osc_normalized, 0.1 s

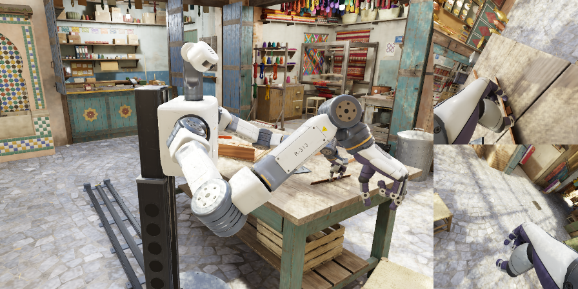R 561 -460 301, 0 0 -100, 97 -26 0, 21, tips 15 22 125, 15 72 125, 7 43 74, -10 40 66, -21 39 59. L 687 358 25, -13 22 -97, -85 -53 0, 21, tips 15 -22 124, 15 -72 126, 6 -43 74, -10 -40 66, -21 -39 60. Base. Camera 283 -1094 609, -13 95 -28, 99 13 -1

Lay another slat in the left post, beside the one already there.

[0.000, 0.000, 0.000, 0.000, 0.000, 0.000, 0.57, 0.000, 0.000, 0.000, 0.000, 0.000, 0.000, 0.000, 0.000, 0.000, 0.000, 0.000, 0.000, 0.000, 0.000, 0.000, 0.002, -0.002, -0.006, 0.000, 0.000, 0.000, 0.57, 0.000, 0.000, 0.000, 0.000, 0.000, 0.000, 0.000, 0.000, 0.000, 0.000, 0.000, 0.000, 0.000, 0.000, 0.000, 0.000, 0.000, 0.000]
